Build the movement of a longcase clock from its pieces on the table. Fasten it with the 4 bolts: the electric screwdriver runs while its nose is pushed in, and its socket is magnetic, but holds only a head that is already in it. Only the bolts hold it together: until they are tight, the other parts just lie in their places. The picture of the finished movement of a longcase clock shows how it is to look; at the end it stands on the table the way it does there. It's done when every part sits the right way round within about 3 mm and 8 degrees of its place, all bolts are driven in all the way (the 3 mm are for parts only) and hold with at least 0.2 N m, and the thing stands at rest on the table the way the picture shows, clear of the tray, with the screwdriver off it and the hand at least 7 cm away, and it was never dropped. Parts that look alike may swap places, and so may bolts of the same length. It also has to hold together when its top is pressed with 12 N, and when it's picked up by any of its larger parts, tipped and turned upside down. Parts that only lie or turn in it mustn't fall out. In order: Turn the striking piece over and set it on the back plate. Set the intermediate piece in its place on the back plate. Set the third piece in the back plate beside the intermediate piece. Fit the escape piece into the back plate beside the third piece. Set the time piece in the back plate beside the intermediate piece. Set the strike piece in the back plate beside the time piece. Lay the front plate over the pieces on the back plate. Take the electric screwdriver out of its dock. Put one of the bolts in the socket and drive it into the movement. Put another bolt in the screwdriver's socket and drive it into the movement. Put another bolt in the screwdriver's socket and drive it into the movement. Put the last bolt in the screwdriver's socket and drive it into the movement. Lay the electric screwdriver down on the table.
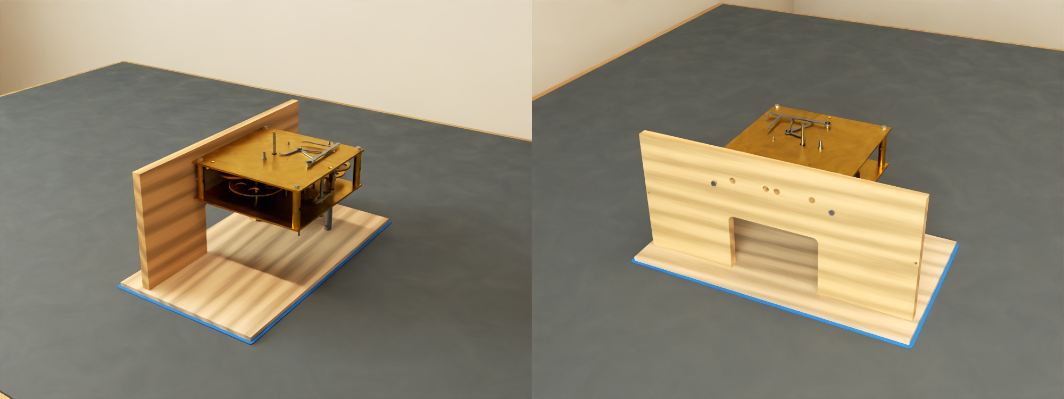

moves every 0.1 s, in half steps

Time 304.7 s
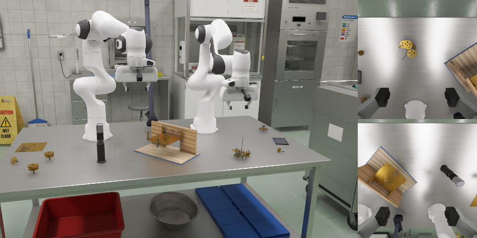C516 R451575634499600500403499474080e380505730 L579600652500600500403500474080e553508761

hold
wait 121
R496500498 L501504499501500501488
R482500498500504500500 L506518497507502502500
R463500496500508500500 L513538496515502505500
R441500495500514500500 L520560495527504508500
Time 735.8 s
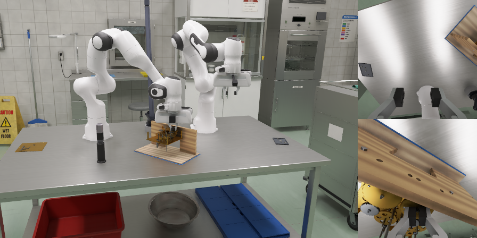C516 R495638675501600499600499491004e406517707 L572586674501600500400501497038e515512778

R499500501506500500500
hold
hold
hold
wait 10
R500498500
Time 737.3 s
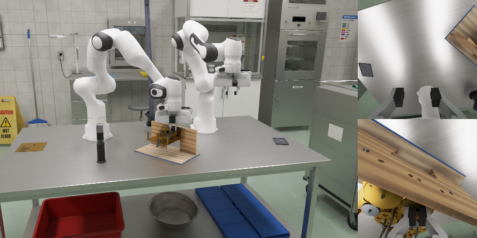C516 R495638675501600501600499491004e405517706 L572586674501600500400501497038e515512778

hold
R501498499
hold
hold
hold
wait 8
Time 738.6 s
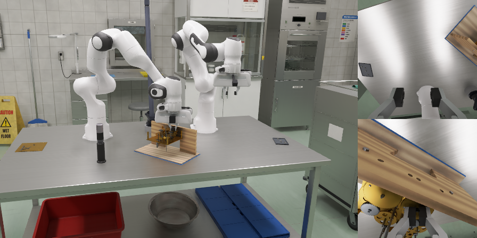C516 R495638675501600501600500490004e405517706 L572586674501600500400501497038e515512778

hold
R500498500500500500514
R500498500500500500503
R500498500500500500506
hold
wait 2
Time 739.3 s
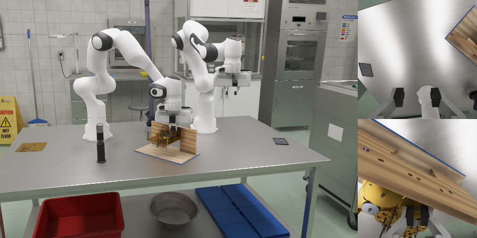C516 R495637675501600501600500490010e405517706 L572586674501600500400501497038e515512778

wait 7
R500496500
R500488500
R500476500
R500466500
R499466501
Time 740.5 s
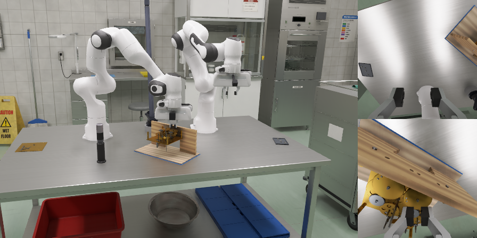C516 R495632675501600501600499491010e404515709 L572586674501600500400501497038e515512778

R500472500
R499484499
R499492499
hold
hold
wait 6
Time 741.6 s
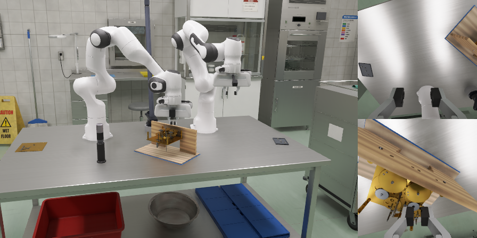C516 R495629675501600501600500490010e402514711 L572586674501600500400501497038e515512778

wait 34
R497498500500502500540
R487490501500506500540
R472480502500510500540
R448466500500516500540
R427456498500524500539
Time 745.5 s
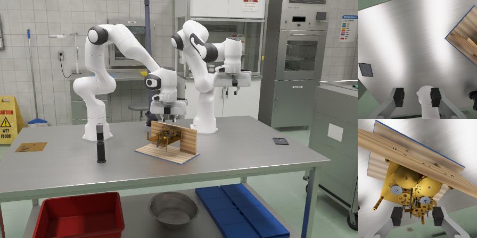C516 R487624675501600501598499481051e398511717 L572586674501600500400501497038e515512778

R411456493500530500500
R403462490501530501500
R396470482503530503500
R393474477501530501500
R392480472500530503500
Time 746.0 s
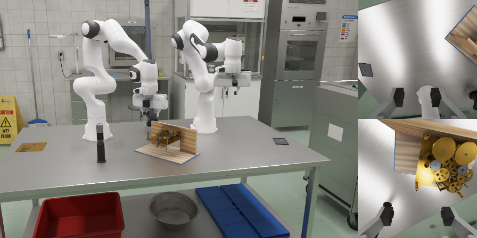C516 R464616672502600501591499458068e384506737 L572586674501600500400501497038e515512778

R393482471500530503500
R394486468500530503500
R394490465501530501500e480506546
R395492461503528503500
R397492460501528504500
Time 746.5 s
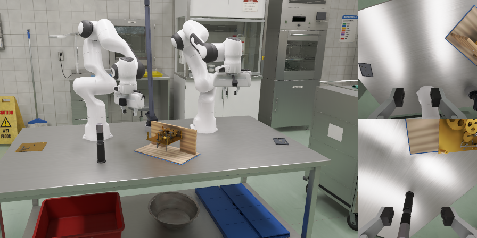C516 R434612663501600502575500434068e377506751 L572586674501600500400501497038e515512778

R398494458500528503500
R400494454499528501500
R398494456500528503500
R398492458500528503500
R395492464500532503500
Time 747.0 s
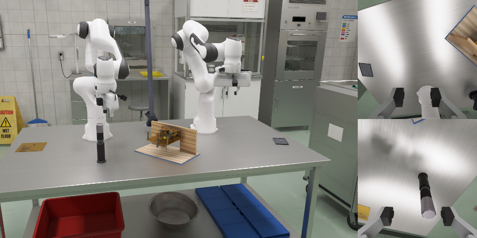C516 R408610652501600501556501417068e376507754 L572586674501600500400501497038e515512778

R394494468500534503500
R392496472500536503500e511500500
R389498478500538503500
R389498483500540503500
R387500491500542503500
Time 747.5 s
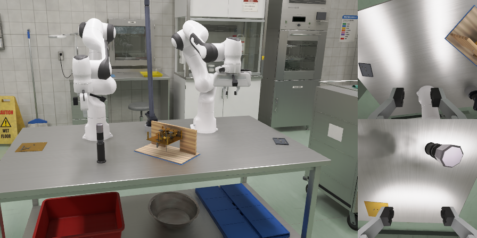C516 R380610646501600501525501403068e377507754 L572586674501600500400501497038e515512778

R388502498499542501500
R388502506499542501500
R388502512500542503500
R389504516500542503500e512498492
R390506523500540503500
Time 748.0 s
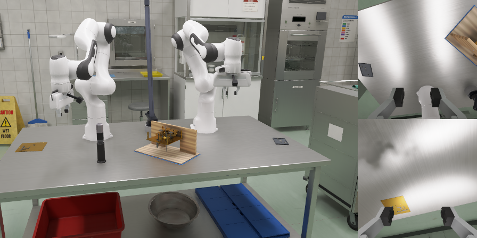C516 R352610649501600501488501401068e379507753 L572586674501600500400501497038e515512778

R391508530500540503500
R394510539501542501500
R397514545501542501500
R399516550500540503500
R403518555500540503500
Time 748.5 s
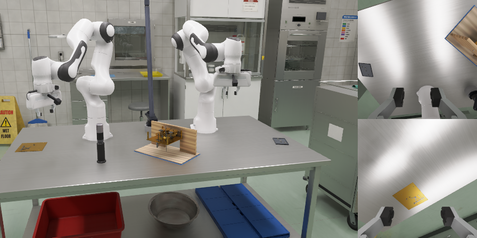C516 R326613660501600500453500412068e379506751 L572586674501600500400501497038e515512778

R407522559501540501500
R410526562501540501500
R413532565501538501500
R416536565501538501500
R421546565501536501500
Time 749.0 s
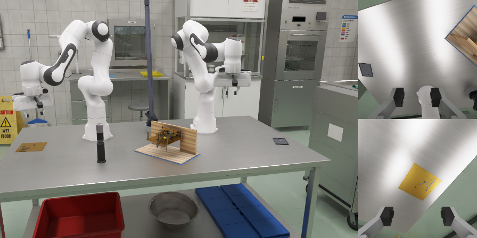C516 R304621676501600500426501433068e376506746 L572586674501600500400501497038e515512778

R424554563500534503500
R432566559500532503500
R440574553501528501500
R450578544501522501500
R459572535501518501500
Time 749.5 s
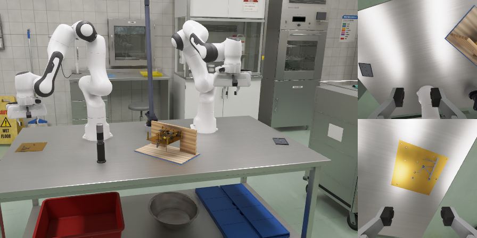C516 R289638689501600500412501453068e362506732 L572586674501600500400501497038e515512778

R471556524501512501500
R481536515501508501500
R490518507
R497508503
hold
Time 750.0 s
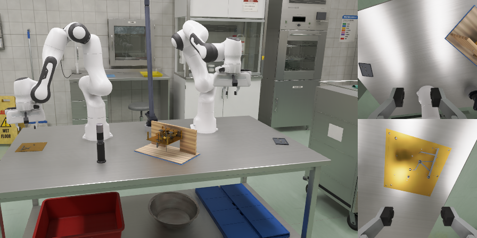C516 R285645692501600500409501458068e354508724 L572586674501600500400501497038e515512778

hold
hold
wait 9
R500502500
R500516500
R499534501500502500500
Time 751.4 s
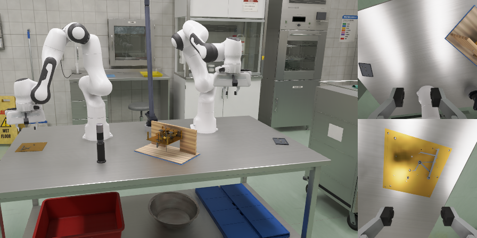C516 R285647692501600500409501458068e353509723 L572586674501600500400501497038e515512778

R497556503
R494566503500502503500e445530447
R496568501
R497558500499502501500
R500544500
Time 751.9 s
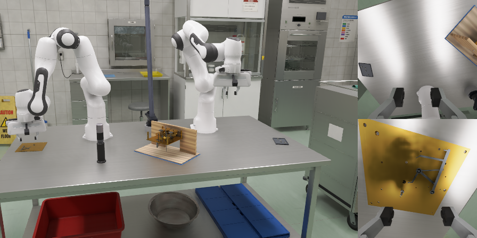C516 R285662692500600500409500459068e341516712 L572586674501600500400501497038e515512778

R499530501
R499522499
R500520500
R500520500
R500516500
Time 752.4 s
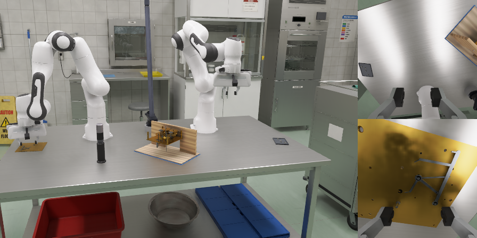C516 R284668692500600500409500459068e335520709 L572586674501600500400501497038e515512778

R500510500
hold
hold
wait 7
R500502500
R501504499
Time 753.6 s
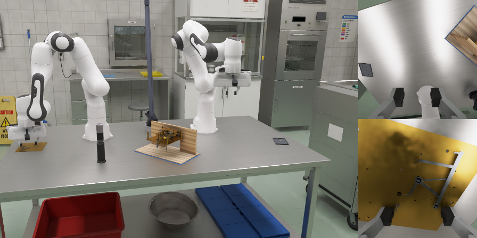C516 R284669692500600500409500459068e334521709 L572586674501600500400501497038e515512778

hold
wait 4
R500500500500500500460
R500500500500500500460
R500500500500500500460
R500500500500500500460
